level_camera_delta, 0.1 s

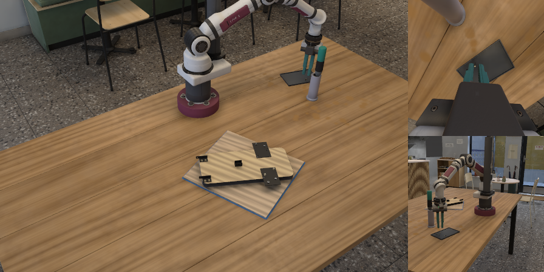R 440 998 1578, -3 100 -7, -91 0 41, 11. Camera 1045, 0 65 76, 100 0 0

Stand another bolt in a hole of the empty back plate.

R502503502
